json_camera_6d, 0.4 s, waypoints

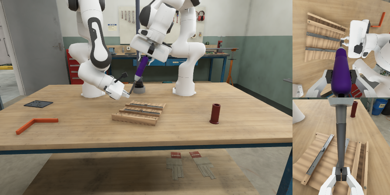R -104 -13 945, 86 47 20, 4 33 -94, 2. L -9 -190 887, -42 86 29, -91 -38 -17, 33. Camera 1186, 0 -94 -33
{"right": {"position": [-0.104, -0.013, 0.945], "rotation": [0.511, -0.817, -0.269, 0.036, 0.333, -0.942], "gripper": 0.002}, "left": {"position": [-0.009, -0.190, 0.887], "rotation": [0.037, 0.338, -0.940, -0.907, -0.383, -0.173], "gripper": 0.033}}

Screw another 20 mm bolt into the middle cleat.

{"right": {"position": [-0.100, -0.020, 0.943], "rotation": [0.507, -0.819, -0.267, 0.038, 0.331, -0.943], "gripper": 0.003}, "left": {"position": [-0.009, -0.189, 0.887], "rotation": [0.037, 0.337, -0.941, -0.907, -0.385, -0.173], "gripper": 0.000}}
